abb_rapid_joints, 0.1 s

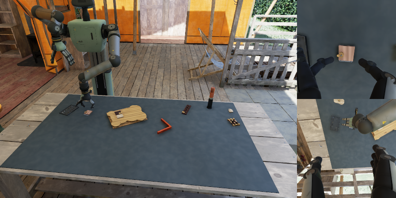R joints 125 3 -112 72 -84 39 64, 573 -15 514, 0 0 -100, 0 100 0, 126, tips 0 -75 145, 23 74 147, 0 74 147, -23 74 147. L joints 61 18 -95 80 -70 -23 46, 466 56 58, -2 -3 -100, 22 98 -3, 60, tips 0 39 136, 23 -102 130, 0 -38 138, -23 -102 129. Torso joints 870. Base. Camera 1810 735 987, -85 -9 -52, -10 99 0
T_ROB_R: MoveAbsJ [124.8,3.2,-111.8,72.1,-83.7,38.6,64.3], vmax, fine, tool0;
T_ROB_R: g_MoveTo 126.1;
T_ROB_R: Set_thumb [0.0,-75.3,145.1];
T_ROB_R: Set_index [23.0,73.7,146.7];
T_ROB_R: Set_middle [0.0,73.7,146.7];
T_ROB_R: Set_ring [-23.0,73.7,146.7];
T_ROB_L: MoveAbsJ [61.3,18.0,-94.9,80.4,-70.0,-22.8,46.5], vmax, fine, tool0;
T_ROB_L: g_MoveTo 59.5;
T_ROB_L: Set_thumb [0.0,39.2,136.1];
T_ROB_L: Set_index [23.0,-102.2,129.5];
T_ROB_L: Set_middle [0.0,-38.0,137.6];
T_ROB_L: Set_ring [-23.0,-102.3,129.0];
Set_torso [870.3];
Set_base [0.0,0.0,0.0];

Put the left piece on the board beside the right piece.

T_ROB_R: Set_index [23.0,73.6,146.8];
T_ROB_R: Set_middle [0.0,73.6,146.8];
T_ROB_R: Set_ring [-23.0,73.6,146.8];
T_ROB_L: MoveAbsJ [59.6,16.9,-96.0,77.0,-67.1,-23.4,43.8], vmax, fine, tool0;
T_ROB_L: Set_thumb [0.0,39.3,136.1];
T_ROB_L: Set_index [23.0,-102.5,129.3];
T_ROB_L: Set_middle [0.0,-38.0,137.7];
T_ROB_L: Set_ring [-23.0,-102.3,129.2];
Set_base [0.0,-0.1,0.0];
